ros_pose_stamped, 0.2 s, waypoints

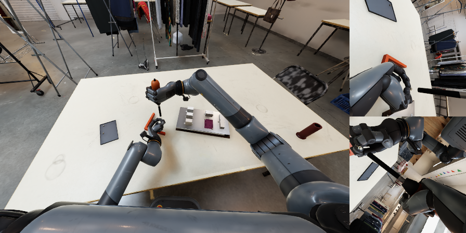R 547 148 266, 44 90 -4, -90 44 -2, 0, tips 38 58 105, 24 37 70, 6 36 69, -13 33 63. L 523 89 95, 86 -50 9, -44 -67 60, 0, tips 17 -39 107, 24 -50 109, 6 -45 65, -13 -42 58. Base. Camera 127 3 601, 64 2 -77, 4 -100 0
right_pose: {position: {x: 0.5473, y: 0.1476, z: 0.2665}, orientation: {x: -0.389, y: 0.608, z: 0.359, w: 0.591}}
right_gripper: {position: 0.0000}
right_thumb: {thumb_x: 0.0376, thumb_y: 0.0583, thumb_z: 0.1052}
right_index: {index_x: 0.0241, index_y: 0.0374, index_z: 0.0696}
right_middle: {middle_x: 0.0056, middle_y: 0.0365, middle_z: 0.0689}
right_ring: {ring_x: -0.0125, ring_y: 0.0328, ring_z: 0.0632}
left_pose: {position: {x: 0.5228, y: 0.0893, z: 0.0945}, orientation: {x: 0.674, y: 0.043, z: 0.615, w: 0.406}}
left_gripper: {position: 0.0000}
left_thumb: {thumb_x: 0.0171, thumb_y: -0.0394, thumb_z: 0.1072}
left_index: {index_x: 0.0242, index_y: -0.0498, index_z: 0.1090}
left_middle: {middle_x: 0.0056, middle_y: -0.0447, middle_z: 0.0649}
left_ring: {ring_x: -0.0134, ring_y: -0.0420, ring_z: 0.0581}
base: {forward: 0.0000, left: 0.0000, turn_left: 0.000}

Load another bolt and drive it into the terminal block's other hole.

right_pose: {position: {x: 0.5459, y: 0.1472, z: 0.2590}, orientation: {x: -0.392, y: 0.607, z: 0.358, w: 0.591}}
right_thumb: {thumb_x: 0.0368, thumb_y: 0.0604, thumb_z: 0.1041}
right_index: {index_x: 0.0231, index_y: 0.0464, index_z: 0.0556}
right_middle: {middle_x: 0.0086, middle_y: 0.0454, middle_z: 0.0578}
right_ring: {ring_x: -0.0115, ring_y: 0.0439, ring_z: 0.0538}
left_pose: {position: {x: 0.5227, y: 0.0890, z: 0.0956}, orientation: {x: 0.674, y: 0.043, z: 0.616, w: 0.406}}
left_thumb: {thumb_x: 0.0182, thumb_y: -0.0434, thumb_z: 0.1051}
left_index: {index_x: 0.0242, index_y: -0.0470, index_z: 0.1077}
left_middle: {middle_x: 0.0056, middle_y: -0.0442, middle_z: 0.0653}
left_ring: {ring_x: -0.0133, ring_y: -0.0418, ring_z: 0.0584}
base: {forward: 0.0000, left: 0.0001, turn_left: 0.000}
